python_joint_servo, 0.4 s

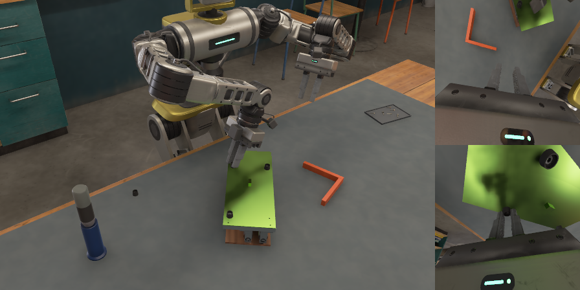R joints 101 23 -116 119 -90 88 3, 329 -135 90, 0 -37 -93, 100 0 0, 15. L joints 55 52 -37 134 -89 99 0, 336 147 213, 12 -36 -92, -95 -31 0, 26. Torso joints 359. Base. Camera 998 -710 785, -64 50 -59, 61 79 1
right.servo_j([1.768, 0.403, -2.024, 2.079, -1.565, 1.540, 0.059])
right.gripper.move(0.015)
left.servo_j([0.963, 0.911, -0.647, 2.339, -1.560, 1.727, 0.001])
left.gripper.move(0.026)
torso.move(0.359)
base.move(0.000, 0.000, 0.000)

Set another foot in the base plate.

right.servo_j([1.766, 0.407, -2.027, 2.080, -1.570, 1.538, 0.058])
right.gripper.move(0.030)
